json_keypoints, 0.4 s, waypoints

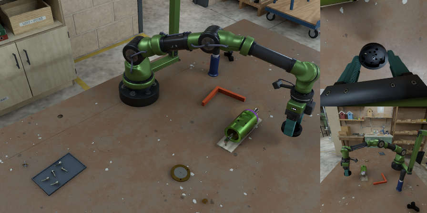R 564 236 86, 7 2 -100, -19 98 0, 66. Camera 884 -635 871, -58 49 -65, 65 76 0
{"arm": {"points": [556.3, 233.9, 205.4, 572.4, 193.3, 85.6, 556.3, 278.1, 85.8]}}

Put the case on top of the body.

{"arm": {"points": [509.8, 207.1, 229.7, 501.4, 169.5, 109.8, 529.6, 240.5, 109.9]}}
